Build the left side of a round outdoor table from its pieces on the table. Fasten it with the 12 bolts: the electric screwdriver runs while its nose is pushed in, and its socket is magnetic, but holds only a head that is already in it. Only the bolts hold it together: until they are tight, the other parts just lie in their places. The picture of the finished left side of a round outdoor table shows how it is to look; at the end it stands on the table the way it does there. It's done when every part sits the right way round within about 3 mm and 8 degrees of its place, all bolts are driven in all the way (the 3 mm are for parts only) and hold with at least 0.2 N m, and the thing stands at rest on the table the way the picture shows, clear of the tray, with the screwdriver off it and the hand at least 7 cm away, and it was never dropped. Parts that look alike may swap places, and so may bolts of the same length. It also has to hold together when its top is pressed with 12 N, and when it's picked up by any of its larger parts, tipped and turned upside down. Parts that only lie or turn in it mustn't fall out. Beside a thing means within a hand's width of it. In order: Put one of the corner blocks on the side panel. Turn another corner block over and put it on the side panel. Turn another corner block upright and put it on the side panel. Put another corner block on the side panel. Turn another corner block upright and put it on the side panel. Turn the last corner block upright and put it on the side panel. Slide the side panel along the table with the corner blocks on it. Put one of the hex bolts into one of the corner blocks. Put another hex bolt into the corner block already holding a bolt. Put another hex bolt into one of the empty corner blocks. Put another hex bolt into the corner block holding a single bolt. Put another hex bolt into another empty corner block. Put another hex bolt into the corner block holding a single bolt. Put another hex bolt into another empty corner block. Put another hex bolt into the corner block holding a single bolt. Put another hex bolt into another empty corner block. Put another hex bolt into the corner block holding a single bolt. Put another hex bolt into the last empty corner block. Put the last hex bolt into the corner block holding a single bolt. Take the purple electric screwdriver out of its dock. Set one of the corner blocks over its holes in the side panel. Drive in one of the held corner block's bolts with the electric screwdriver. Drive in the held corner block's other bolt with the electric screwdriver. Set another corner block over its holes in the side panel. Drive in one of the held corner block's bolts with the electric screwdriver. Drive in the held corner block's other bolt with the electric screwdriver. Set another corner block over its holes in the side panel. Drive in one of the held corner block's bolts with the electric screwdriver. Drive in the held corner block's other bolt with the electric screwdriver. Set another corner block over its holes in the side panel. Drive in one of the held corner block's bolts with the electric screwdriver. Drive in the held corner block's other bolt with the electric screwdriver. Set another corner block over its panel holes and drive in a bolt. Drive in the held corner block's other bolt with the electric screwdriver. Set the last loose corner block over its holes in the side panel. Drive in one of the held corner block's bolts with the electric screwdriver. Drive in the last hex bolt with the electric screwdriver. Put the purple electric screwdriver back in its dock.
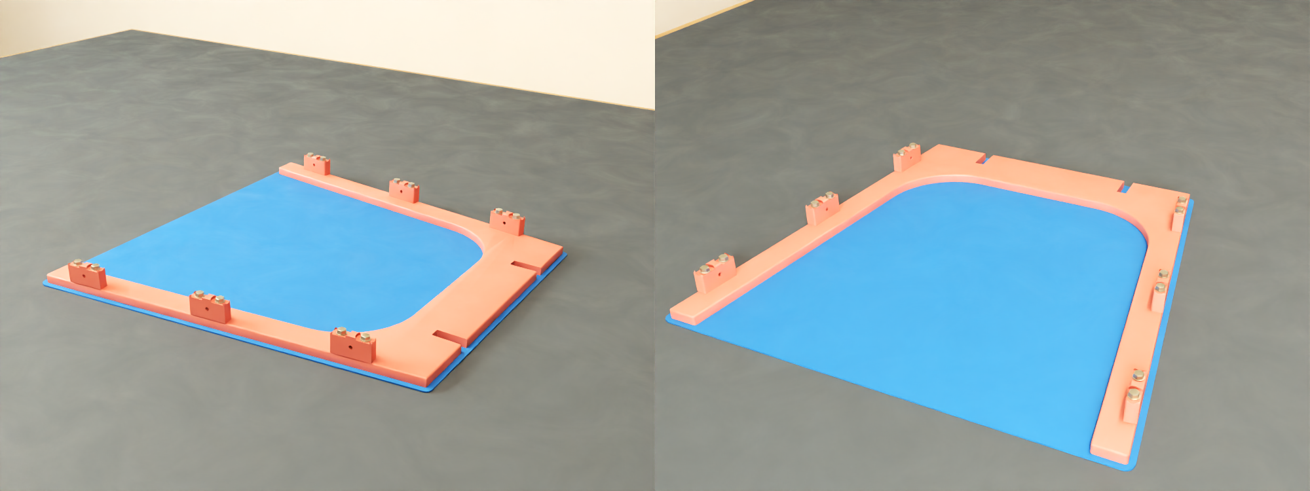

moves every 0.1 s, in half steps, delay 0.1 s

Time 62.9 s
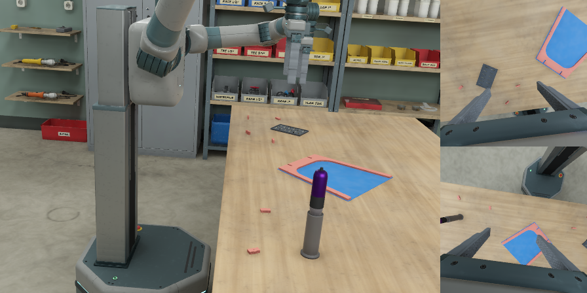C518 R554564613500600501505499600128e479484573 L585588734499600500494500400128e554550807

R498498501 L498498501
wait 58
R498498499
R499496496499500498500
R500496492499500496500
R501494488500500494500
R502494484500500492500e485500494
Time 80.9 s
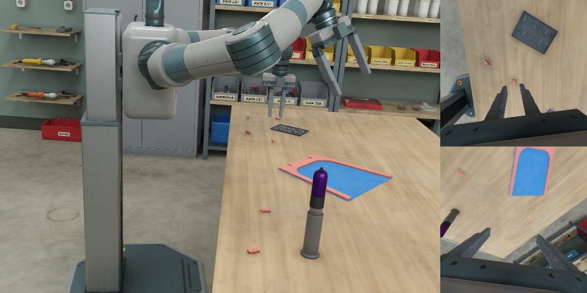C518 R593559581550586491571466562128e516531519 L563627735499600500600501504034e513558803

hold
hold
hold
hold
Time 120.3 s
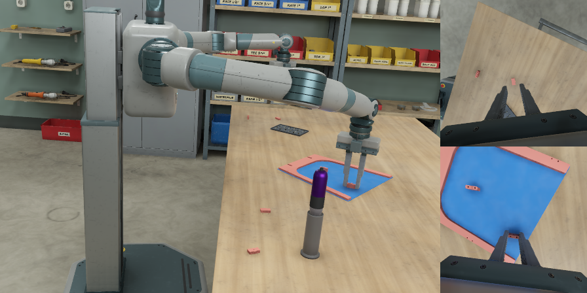C518 R616652617500600500590500456028e555560561 L579627825500600500588500547034e493564817

hold
R499502498
R499502498
R499504498
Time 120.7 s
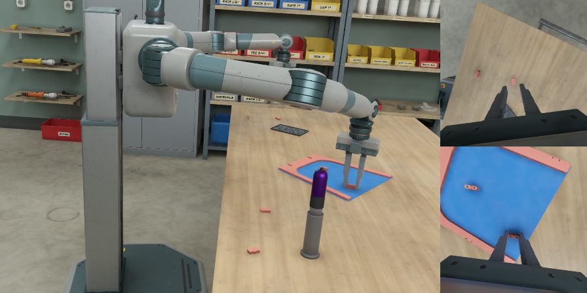C518 R616653617500600500590500456028e555560562 L579627825500600500588500547034e493564817

hold
R499498498
hold
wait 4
R498498499500500500515
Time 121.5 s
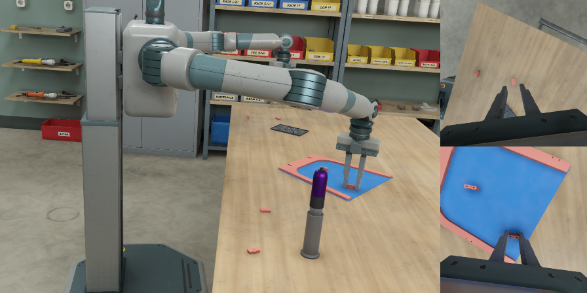C518 R616653617500600500590500456028e555560562 L579627825500600500588500547034e493564817

R498498499501500498513
hold
hold
R499498498500500500500
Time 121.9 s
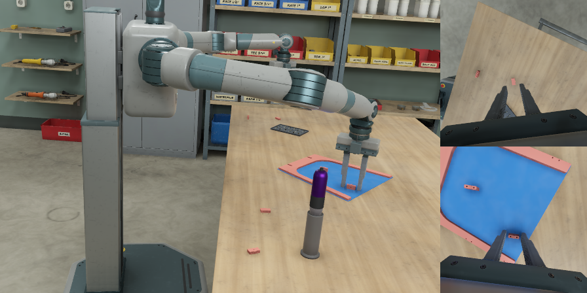C518 R616653617501600500590499456041e555560561 L579627825500600500588500547034e493564817

hold
hold
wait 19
R498492499 L499502498
R496482499 L499508498
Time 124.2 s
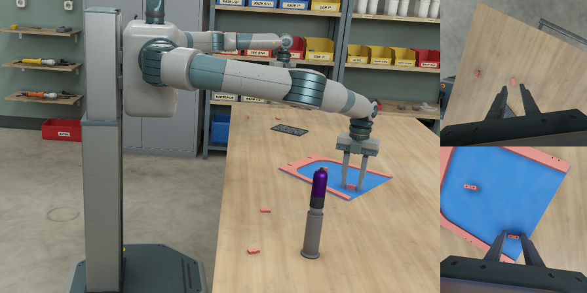C518 R616653617500600500590499456041e555560561 L579627825500600500588500547034e493564817

R496462499 L499520498
R492442498502498501505 L497530497
R482420497506494500500 L497542497
R469404498512490501500 L497552497
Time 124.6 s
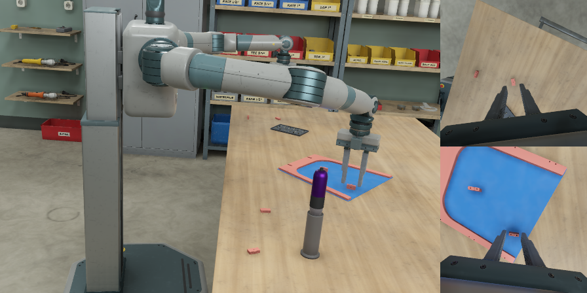C518 R615648617501600500590499456046e555558560 L579630825500600500588500547034e493565817

R453396498518484501500 L499556498
R439394496524478502500 L497556497
R427396495529474501500 L498548499
R421394493533472501500 L498538499
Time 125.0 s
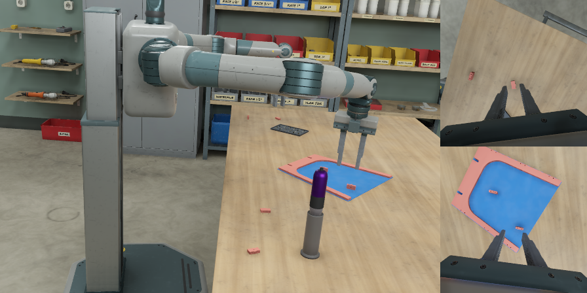C518 R609632617500600509593503464046e550551551 L579640825500600500588500547034e493569817

R416394496535470499500e436480415 L499526498
R416394496536470497500 L499514498
R416394498536470497500 L499506498
R418392497535470495500
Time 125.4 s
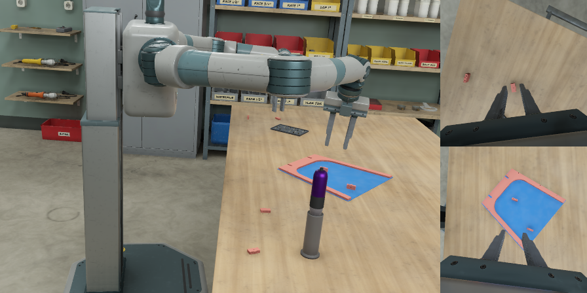C518 R596615616498596527598507481046e539547536 L579645825500600500588500547034e494571816

R418392497535470495500
R416394496535472493500
R421402495535474493500
R429410495531478492500
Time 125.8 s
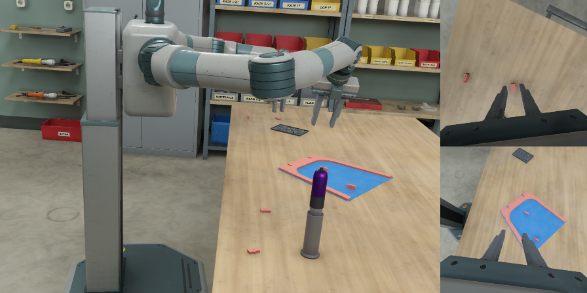C518 R583597616496589545600505498046e527547524 L579646825500600500588500547034e494571816

R443428497526482495500
R459444499520486495500e470496480
R473466499
hold
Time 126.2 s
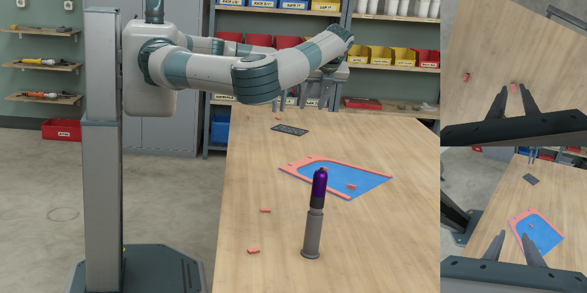C518 R573584615494582557600500510046e518547517 L579645825500600500588500547034e494571816

hold
hold
R498498499
hold
hold
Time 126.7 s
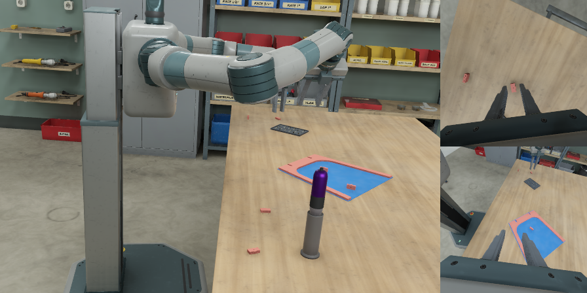C518 R571582615493580559599500512046e517546516 L579646825500600500588500547034e494572816

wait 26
L498498499500500500493
L499504498
L500512494500498500500
L500522492
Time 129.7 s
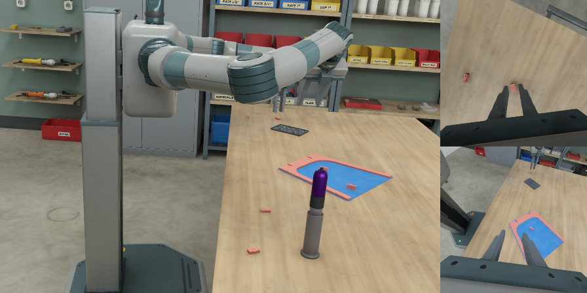C518 R571582615493580559599500512046e517546516 L579646825500600500588500547027e494572816

L500528492501496498500
L500532492
L500532492
L500526494500498500500
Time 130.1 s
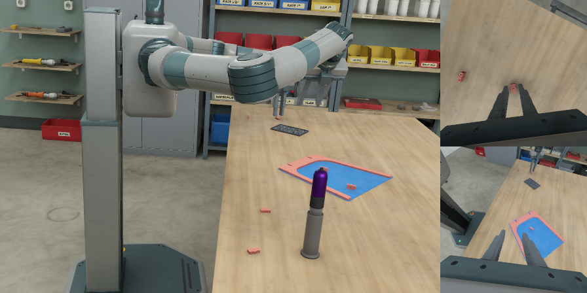C518 R571582615493580559599500512046e517546516 L579651823500600500587500549027e494574816

L499516496
L498508499
L498502499
hold
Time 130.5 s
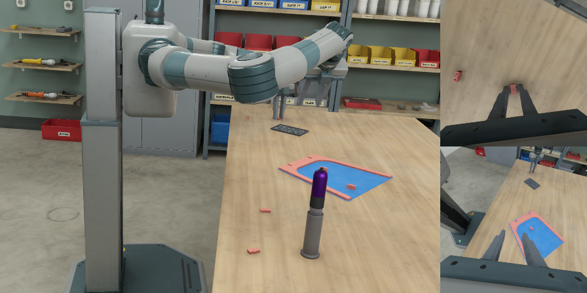C518 R571582615493580559599500512046e517546516 L580654823500600500587500549027e495575815

L498498499500500500473
hold
hold
hold
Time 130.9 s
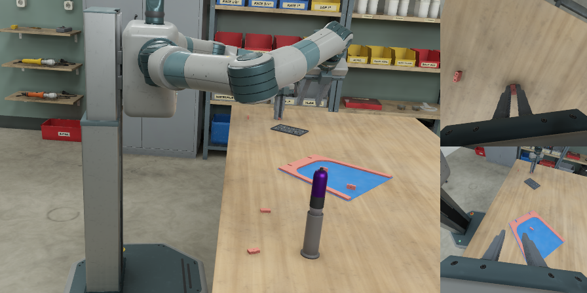C518 R571582615493580559599500512046e517546516 L580654823500600500587500549015e495575815

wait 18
R499500504 L498492499
R499500512 L498480499
R499502529502500501500 L499460496500502500500
R498504545 L498442491498504499500
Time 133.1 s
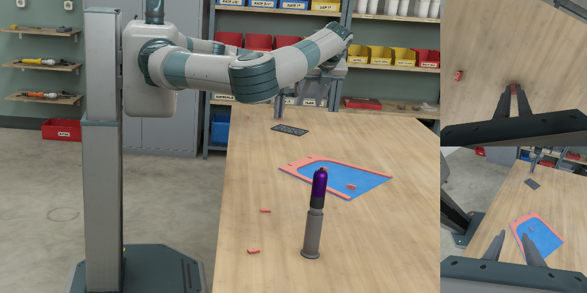C518 R571582616493580559599500512046e518546516 L580653823500600500587500549015e495575815

R499508560504500499500 L497430474494512498500
R499510572506500500500 L494428451490522497500
R500512579 L492434421486534496500
R501512583506500502500 L491444394483546495500
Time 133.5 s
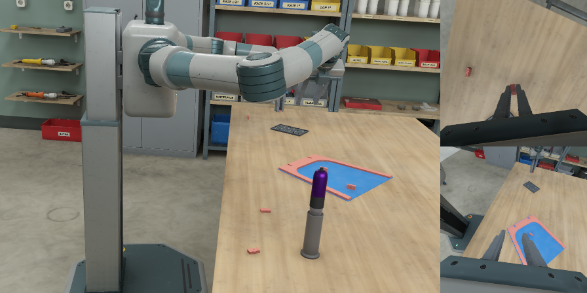C518 R571584627493579561599500512046e522547520 L579642818501600497591500542015e493571817

R502512585506500500500e549498542 L490456375479554494500
R502514585506500500500 L489462364475560491500
R500514585506500500500 L488464360474562489500
R498514584506500500500 L486464358475562485500
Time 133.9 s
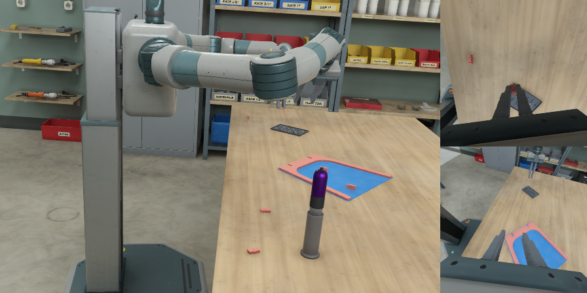C518 R572586641492577563599500512046e530546526 L578635798503599485599499513015e491570818

R498512584506500500500 L486464358476562483500
R500512585506500500500 L489464356476562481500
R500512585e545502556 L489466356475562479500
R501514583506500502500 L487466356475560477500e517510490
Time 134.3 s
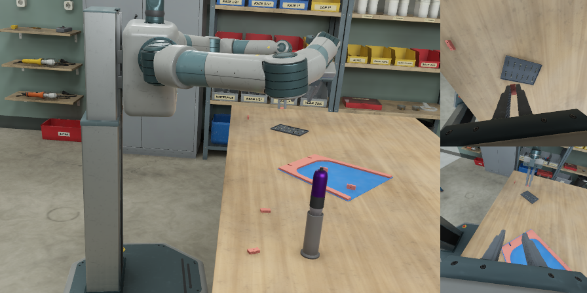C518 R572589655492575566599500512046e538547534 L576629775504596471597489478015e491571818

R501512583506500500500 L486466358476560475500
R501512583506500500500 L486462360476558473500
R501514581506500500500 L486464358477558471500
R501514581 L489464356477556469500
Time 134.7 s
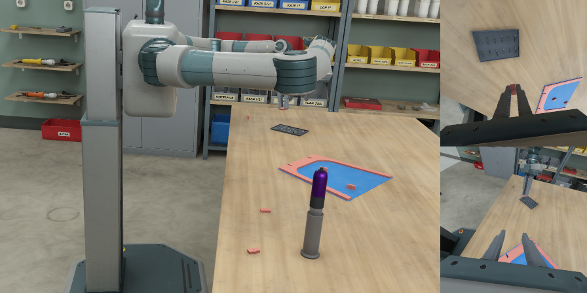C518 R572591669492573568599500512046e545547544 L574624752506590457581471449015e493572816

R501516575504500499500 L491464357478554467500
R498520568504500499500 L490466359478554465500
R497526559 L490464359477552463500e537526470
R495528550 L490462359477552461500
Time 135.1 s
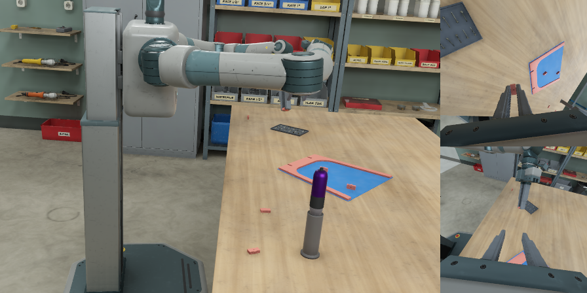C518 R573595682491572569599500513046e551549553 L573618728507583445554451432015e498577813

R495530542 L489462364480548459500
R495530536 L490464375481542462500
R495526528 L490468396484534467500
R494520521 L492476421486526474500
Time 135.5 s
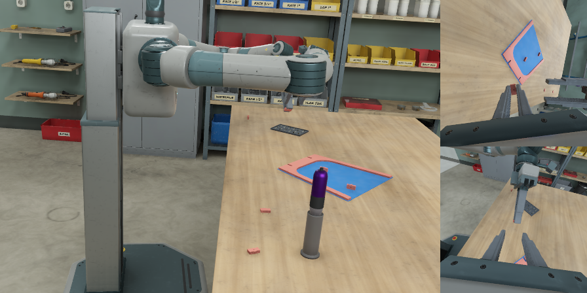C518 R572600689491571570599500513046e554551560 L572612706508575434522434428015e504581807

R494512513 L493484448490518483500
L495490472
hold
R498500499
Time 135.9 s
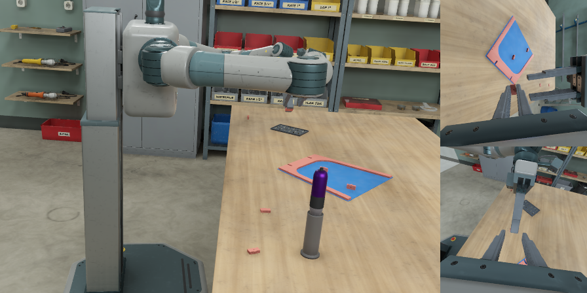C518 R572602691491571570599500512046e555552562 L571610698508570429509429430015e508584804

hold
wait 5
R498500501
R497504505
R497510512500500500494
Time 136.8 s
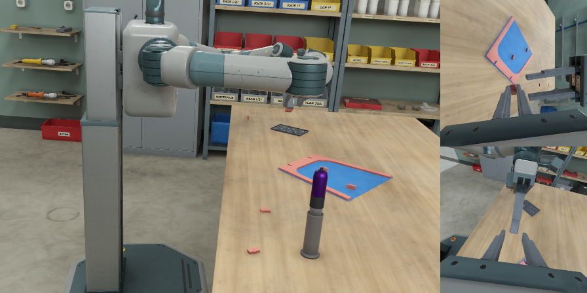C518 R572602692492571570599500512046e555552562 L571610698508570429509429430015e508584804

R497518518
R496524522
R496526524
R496524524
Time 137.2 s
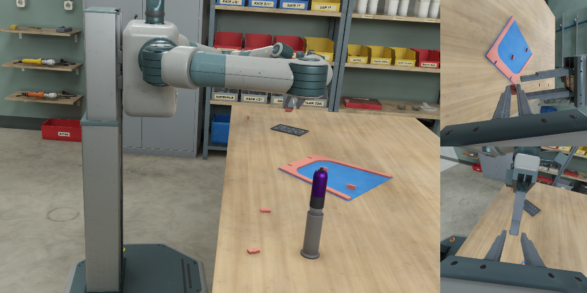C518 R572606695491571570599500512040e557554565 L571610698508570429509429430015e508584804

R495518517
R497512512
hold
hold
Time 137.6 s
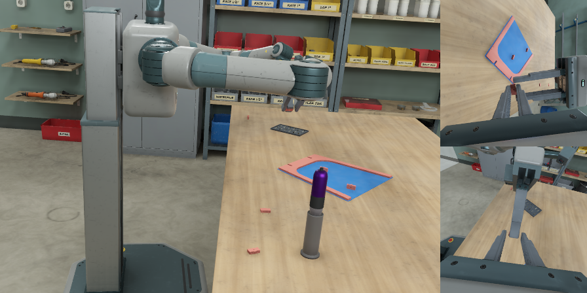C518 R571609698491571570599500512040e558555568 L571610698508570429509429430015e508584804

hold
R498498499500500500460
hold
hold
hold
